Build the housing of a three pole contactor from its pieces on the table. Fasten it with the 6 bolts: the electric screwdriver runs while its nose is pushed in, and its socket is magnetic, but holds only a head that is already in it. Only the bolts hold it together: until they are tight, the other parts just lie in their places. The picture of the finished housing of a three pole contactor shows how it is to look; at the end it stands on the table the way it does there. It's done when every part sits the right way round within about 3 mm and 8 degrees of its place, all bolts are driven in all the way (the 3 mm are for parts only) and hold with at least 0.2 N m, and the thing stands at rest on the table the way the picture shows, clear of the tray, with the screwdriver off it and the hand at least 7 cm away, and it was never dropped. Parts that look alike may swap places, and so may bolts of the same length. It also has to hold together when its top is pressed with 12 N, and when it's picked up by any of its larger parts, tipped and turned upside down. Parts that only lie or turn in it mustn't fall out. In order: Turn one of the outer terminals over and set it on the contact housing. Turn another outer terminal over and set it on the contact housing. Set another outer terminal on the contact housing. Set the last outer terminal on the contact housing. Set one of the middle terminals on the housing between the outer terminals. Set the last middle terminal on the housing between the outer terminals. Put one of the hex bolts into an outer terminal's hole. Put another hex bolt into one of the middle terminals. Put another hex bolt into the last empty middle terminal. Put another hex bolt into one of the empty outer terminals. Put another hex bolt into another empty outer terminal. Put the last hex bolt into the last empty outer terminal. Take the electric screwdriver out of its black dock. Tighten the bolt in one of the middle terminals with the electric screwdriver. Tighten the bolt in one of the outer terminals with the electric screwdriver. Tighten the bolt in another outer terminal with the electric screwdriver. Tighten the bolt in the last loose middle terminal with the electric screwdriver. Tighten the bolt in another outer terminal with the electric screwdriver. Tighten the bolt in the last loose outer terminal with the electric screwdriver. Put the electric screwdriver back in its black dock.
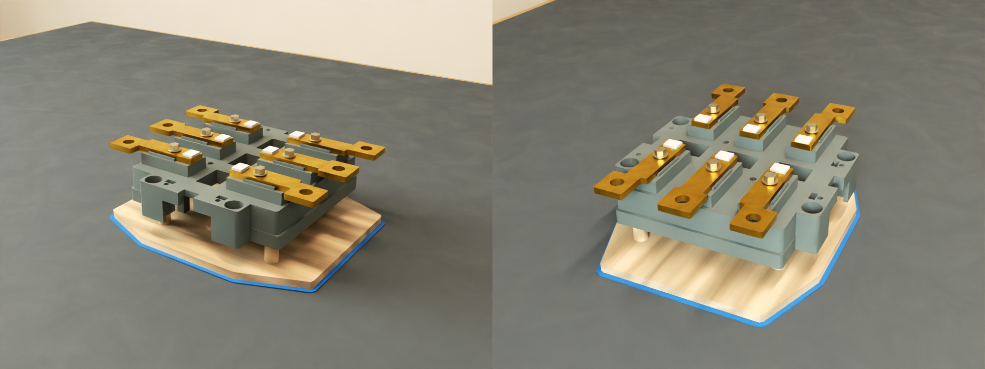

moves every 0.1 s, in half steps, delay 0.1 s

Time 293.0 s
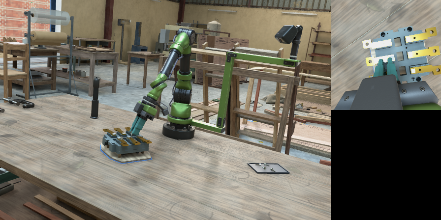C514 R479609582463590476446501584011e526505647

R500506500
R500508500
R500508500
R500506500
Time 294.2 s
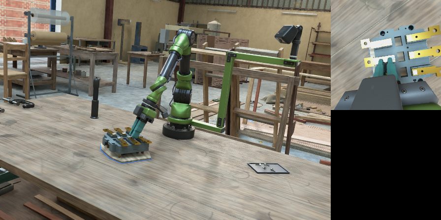C514 R479612581463590476446501584011e525506645

R502508500
R502508500
hold
hold
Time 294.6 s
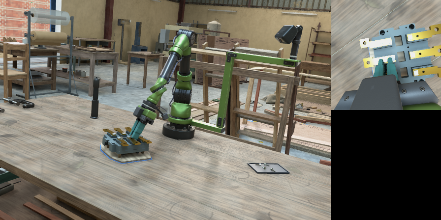C514 R479613581463590476446501584011e525507644

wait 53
R500500500
hold
hold
hold
hold
hold
hold
hold
hold
hold
hold
hold
hold
hold
hold
hold
hold
hold
hold
hold
hold
hold
hold
hold
hold
hold
hold
hold
hold
R500500500500500500514
R500500500500500500507
hold
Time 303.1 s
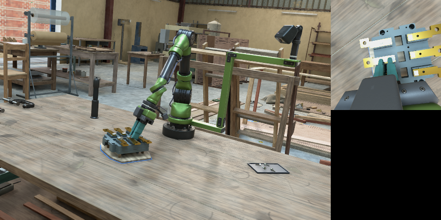C514 R479613581463590476446501584011e525507644

hold
hold
R500492500
R500480500
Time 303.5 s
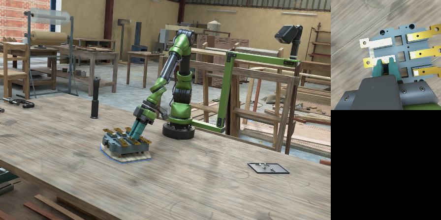C514 R479613581463590476446501584018e525507644

R507466490500494500500
R515460477500482498500
R522466463502472498500
R529480456502468498500
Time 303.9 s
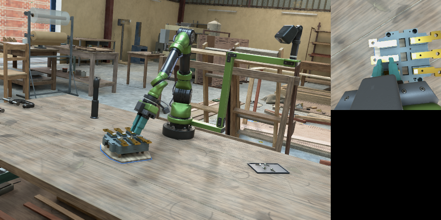C514 R481606578466590472439501579018e525505648

R531488452502464496500
R529492452504462496500
R529494454504462498500
R531494456502464498500
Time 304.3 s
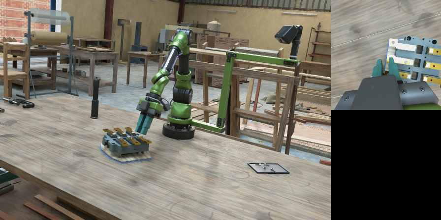C514 R488603568476591467420500559018e523506647

R531494456502464498500
R531492456502462498500
R531492456502462498500
R529490454504462498500
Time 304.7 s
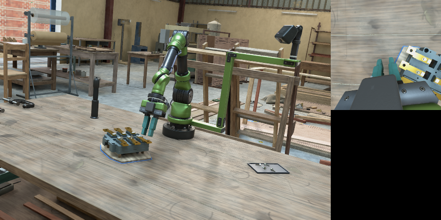C514 R495601557488592464405500531018e519508642

R531490456504464500500
R532492460502464500500
R534492462502462500500
R536492464504462500500
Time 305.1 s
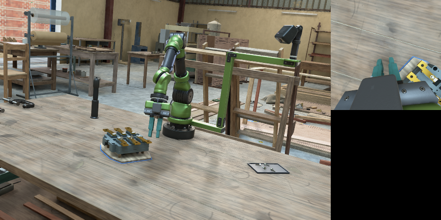C514 R501600548497593464400500507018e516511638

R538494468504464500500
R538494470504464500500
R538494472504464500500
R539496476502464500500
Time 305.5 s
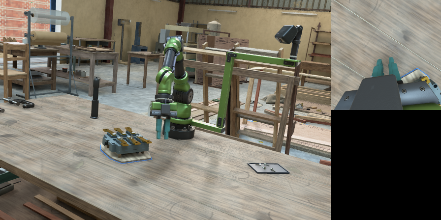C514 R511598541508595469403500475018e513515631

R541498480502462500500
R543496482504462500500
R543496484504464502500
R543498486502464502500
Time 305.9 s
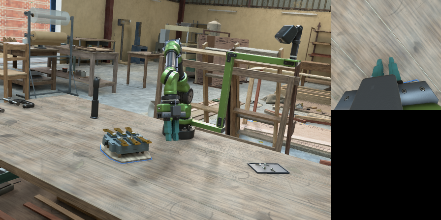C514 R519597537514595474412500452018e512518627

R545498489502464502500
R547498491504464502504
R547498493504464502500
R548498495502462502500
